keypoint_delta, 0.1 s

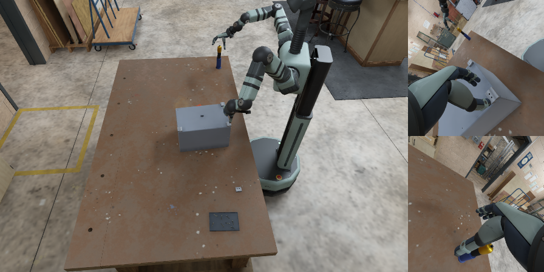R 113 980 1783, -20 97 -12, -88 -13 45, 81, tips 13 -10 103, 18 89 104, 3 89 105, -11 90 102. L 145 1012 1042, 0 100 0, 13 0 -99, 42, tips 13 -12 104, 20 -66 105, 5 -66 105, -9 -34 56. Base. Camera 1251, 0 75 67, 100 0 0

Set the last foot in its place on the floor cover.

R500500500t500500500 L500492499501501497500501505t500501500i500500500m500500500r500500500 B500500500
